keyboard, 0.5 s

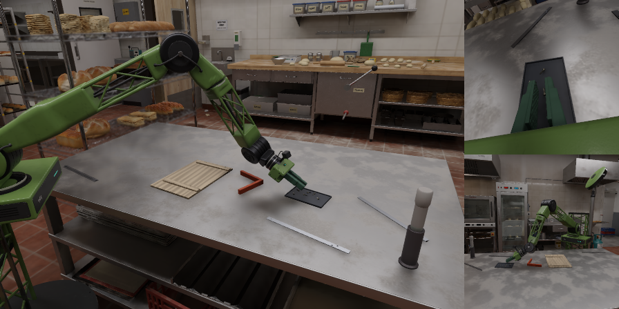R 261 563 1029, 75 49 -45, -52 0 -86, 13. Base. Camera 601, -1 38 93, 100 3 0

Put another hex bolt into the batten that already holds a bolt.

> d2 f22 w2 q2 x2
